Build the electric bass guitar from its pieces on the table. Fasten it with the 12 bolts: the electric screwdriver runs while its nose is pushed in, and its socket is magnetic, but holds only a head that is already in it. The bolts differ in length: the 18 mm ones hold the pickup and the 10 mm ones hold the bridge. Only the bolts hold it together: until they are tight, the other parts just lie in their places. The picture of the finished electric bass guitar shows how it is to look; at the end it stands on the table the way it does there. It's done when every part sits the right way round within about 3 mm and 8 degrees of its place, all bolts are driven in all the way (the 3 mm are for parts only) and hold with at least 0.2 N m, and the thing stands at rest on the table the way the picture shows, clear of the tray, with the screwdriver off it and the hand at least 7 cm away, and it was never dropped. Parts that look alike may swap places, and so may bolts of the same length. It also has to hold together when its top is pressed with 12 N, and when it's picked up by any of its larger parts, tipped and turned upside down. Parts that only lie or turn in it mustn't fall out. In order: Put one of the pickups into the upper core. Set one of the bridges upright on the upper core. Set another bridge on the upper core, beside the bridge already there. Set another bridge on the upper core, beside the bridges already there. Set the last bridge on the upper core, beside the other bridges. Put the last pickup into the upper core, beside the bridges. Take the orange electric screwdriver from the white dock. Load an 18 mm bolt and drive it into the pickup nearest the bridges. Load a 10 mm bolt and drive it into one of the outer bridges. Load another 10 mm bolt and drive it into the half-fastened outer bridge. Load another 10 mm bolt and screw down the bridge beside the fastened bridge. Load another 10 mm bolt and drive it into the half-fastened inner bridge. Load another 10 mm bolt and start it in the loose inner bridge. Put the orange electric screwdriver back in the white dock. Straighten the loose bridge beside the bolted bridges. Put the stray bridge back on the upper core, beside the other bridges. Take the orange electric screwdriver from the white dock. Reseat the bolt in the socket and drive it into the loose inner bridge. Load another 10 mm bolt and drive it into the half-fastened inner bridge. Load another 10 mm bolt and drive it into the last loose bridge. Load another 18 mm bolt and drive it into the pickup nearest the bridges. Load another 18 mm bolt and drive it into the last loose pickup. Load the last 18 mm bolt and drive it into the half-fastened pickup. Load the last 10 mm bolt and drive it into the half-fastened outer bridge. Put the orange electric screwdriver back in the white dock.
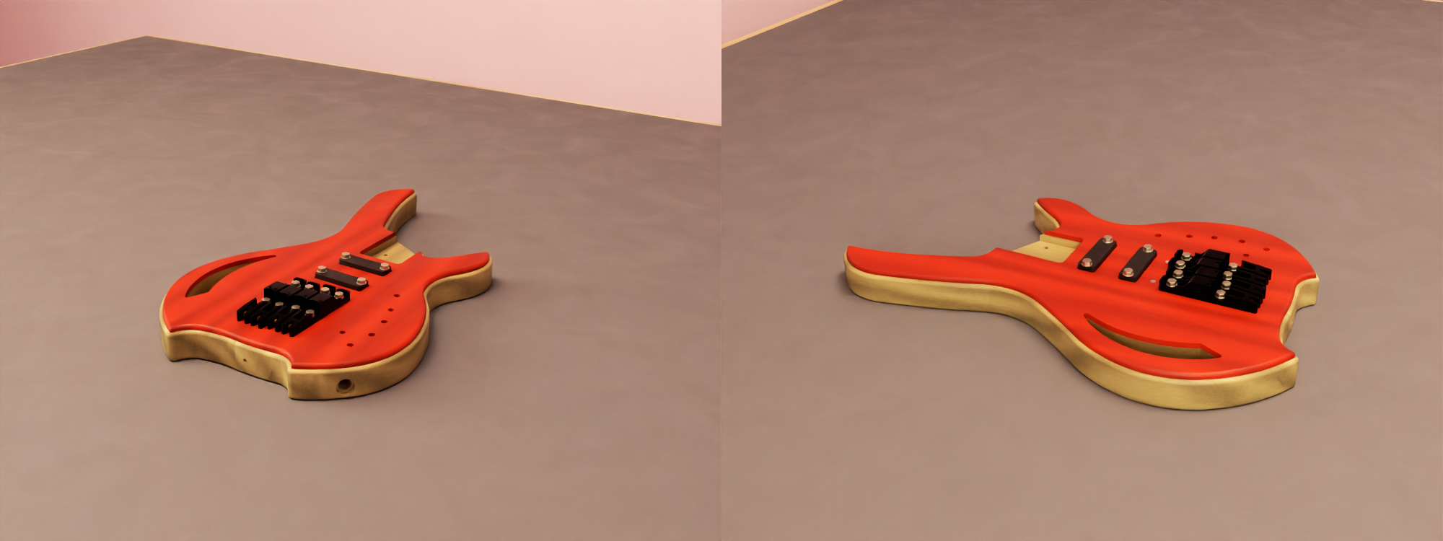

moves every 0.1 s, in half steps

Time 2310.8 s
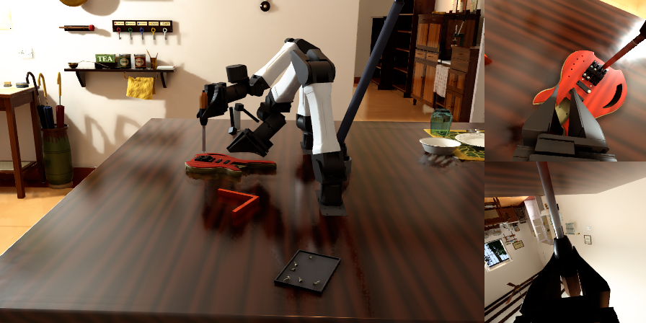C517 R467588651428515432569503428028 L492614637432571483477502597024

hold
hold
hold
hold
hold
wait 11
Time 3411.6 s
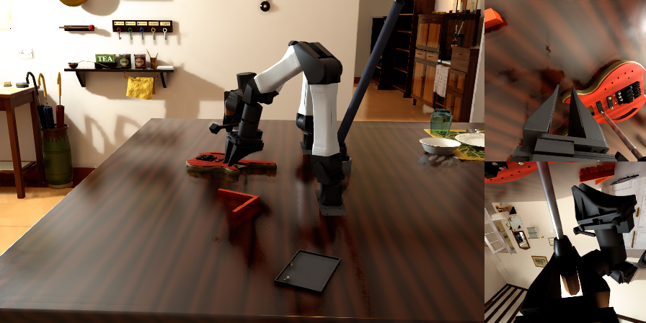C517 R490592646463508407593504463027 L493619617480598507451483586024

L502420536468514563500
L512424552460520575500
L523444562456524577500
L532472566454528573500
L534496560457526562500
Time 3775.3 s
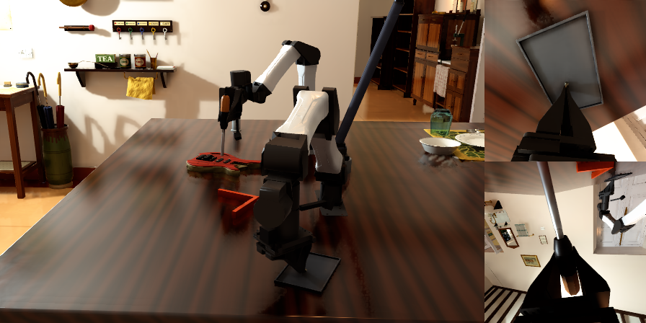C517 R486588639472504404596509472027 L535628467503600502558500418001

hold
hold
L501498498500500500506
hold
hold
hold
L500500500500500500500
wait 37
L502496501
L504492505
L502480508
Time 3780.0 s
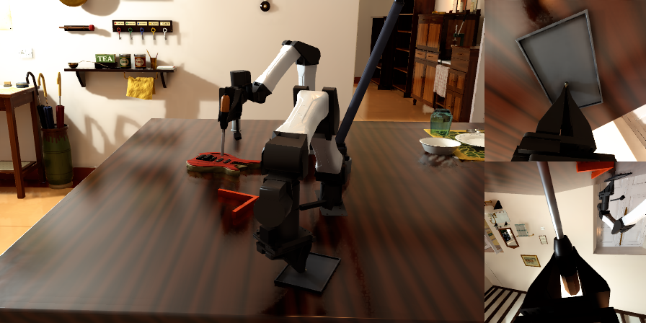C517 R486588639472504404596509472027 L535628467502600502558500419002

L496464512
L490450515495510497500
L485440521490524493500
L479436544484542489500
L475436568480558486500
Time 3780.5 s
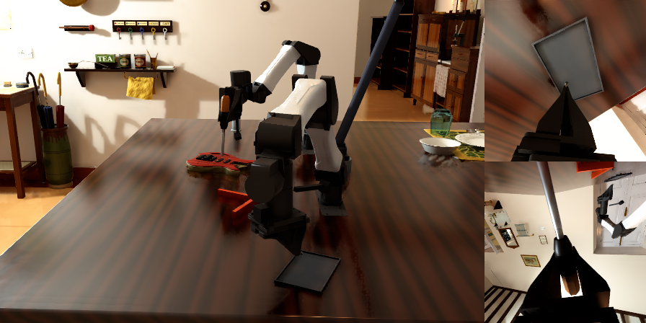C517 R486588639472504404596509472027 L532619472504600497549495413002

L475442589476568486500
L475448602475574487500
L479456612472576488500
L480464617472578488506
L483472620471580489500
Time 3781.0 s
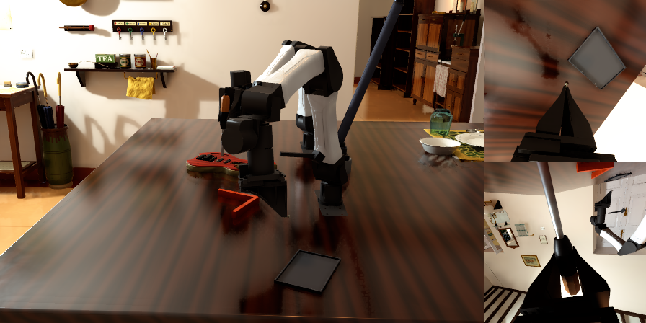C517 R486588639472504404596509472027 L527610497507598483505482402002

L486480622471582489500
L488490623469586488500
L488498623469588488500
L487504625466592489500
L485508623466596489500
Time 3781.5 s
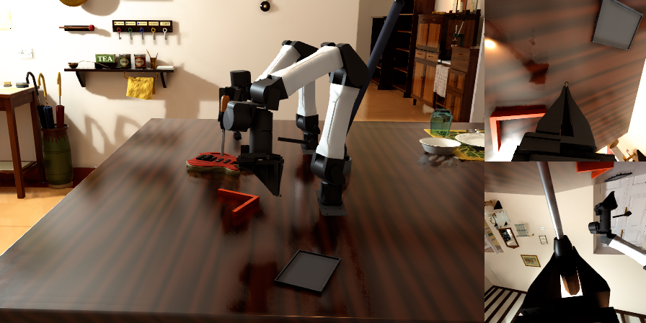C517 R486588639472504404596509472027 L525610525498594466451470419002

L477508621465598491500
L471504616465600491500
L461498612465600491500
L453494611465600488500
L444486612463596487500
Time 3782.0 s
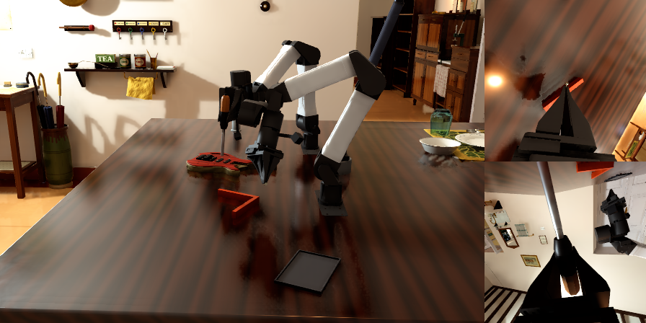C517 R486588639472504404596509472027 L518612550477588459410464473002

L437478615462594488500
R501484498499496504500 L436472621461588493500
R504480501499494502500 L435466625462584495500
R501468506499492497500 L437466629462580498500
R495456514500490493500 L441468634464576499500
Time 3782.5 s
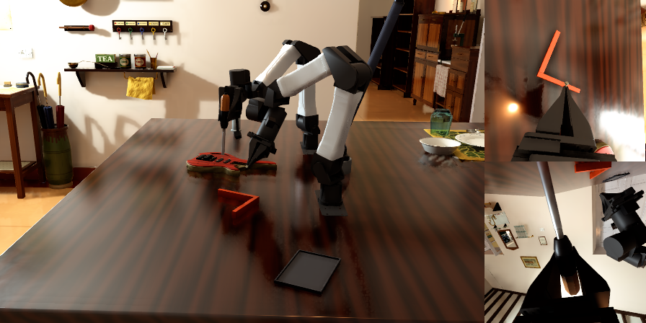C517 R486587639473505404596508473027 L508609573460582460409469527002

R482446522501488488500 L443472638463574501500
R475444529501482481500 L444476641464570502500
R478440521501474474500 L446482645466568503500
R488438506502462470500 L449488647465568505500
R513442477501452467500 L453494652465568505500
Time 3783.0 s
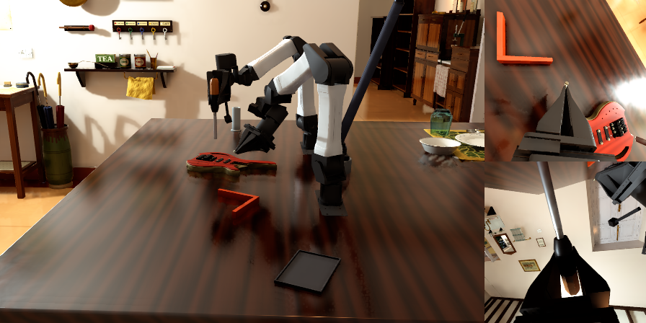C517 R478573643482506402598500482027 L499606602443575466433481572002

R537450450501446467500 L458500656465566508500
R552466432501446471500 L464506657467566509500
R553480430500452476500 L471512658469564510500
R542498446500464486500 L475516641472558509500
R527512465498476492500 L476518622476548510500
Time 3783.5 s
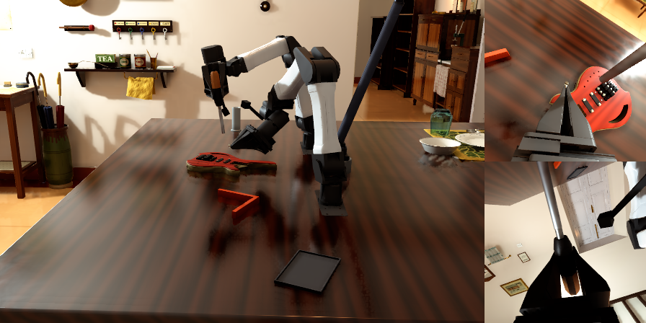C517 R484568631509507401599488509027 L494610629430568477465495593002

R511518484 L476520583483534507500
R501520496497492501500 L476522545488520506500
R496514502 L477518518492510504500
R498510503 L481512506
L486506503498502503500
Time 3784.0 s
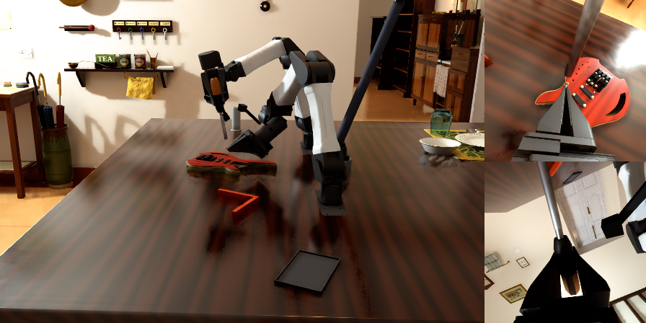C517 R484572631513507401598485511027 L491614636427566480475501597002

R501498503
R502496501 L493500503
R502494501
hold
hold
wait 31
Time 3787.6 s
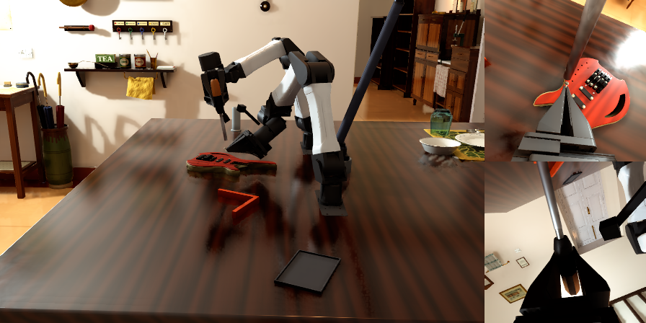C517 R484573631513507401598485512027 L491614636427566481475500597002

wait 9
R497492498
R497496498
R497502498
R497506498
R498508499
R498506499
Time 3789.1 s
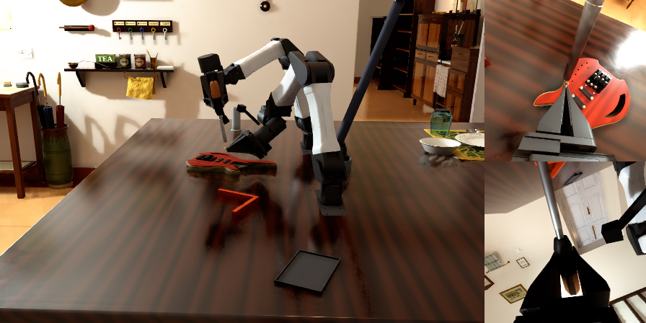C517 R484575631513507401598485512027 L491614636427566481475500597002

R500502500
R500498500
hold
hold
hold
hold
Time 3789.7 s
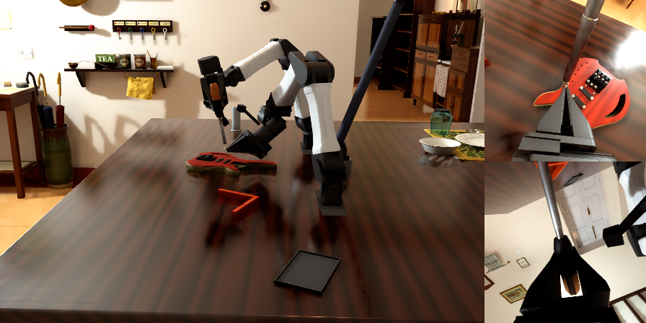C517 R483577631513507401598485512027 L491614636427566481475500597002

hold
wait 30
L497498501499500502490
hold
R500494500
R501498503
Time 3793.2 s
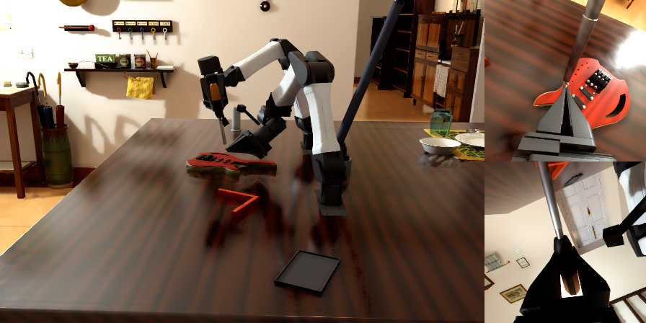C517 R483577631513507401598485512027 L491614636427566481475500597001

R501500503
R502502504
R502502504
R501502503 L497496501
R501502503
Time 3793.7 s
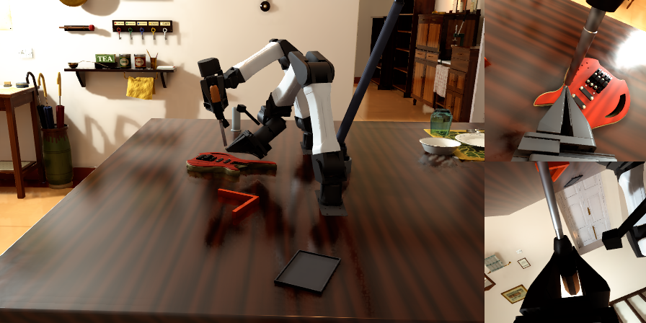C517 R484579632513507401598484511027 L490614636427566481475500597001

R500502500497496508500 L497492501
R500504500498496506500 L497490501499500504500
R500506500499496502500 L497486501
R500510500501496496500 L497484501500500507500
R502514501504496483500 L496482499
